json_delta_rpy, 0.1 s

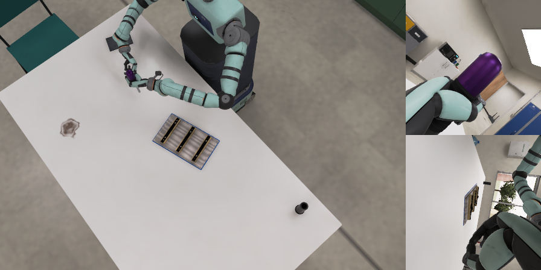R 540 -126 108, 71 32 -63, -32 94 12, 0, tips 15 34 90, 16 45 91, 5 37 59. L 586 21 373, 2 -99 16, -100 -2 -3, 0, tips 30 -52 87, 16 -29 66, 5 -26 63. Base. Camera 829 980 1909, -19 -29 -94, -76 64 -5

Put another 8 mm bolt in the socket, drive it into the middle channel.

{"right": {"position": {"x": 4.1, "y": 15.9, "z": 6.0}, "rotation": {"roll": 0.9, "pitch": -2.0, "yaw": 3.2}}, "left": {"position": {"x": -1.8, "y": -5.5, "z": 3.1}, "rotation": {"roll": -0.2, "pitch": -0.1, "yaw": -2.5}}}
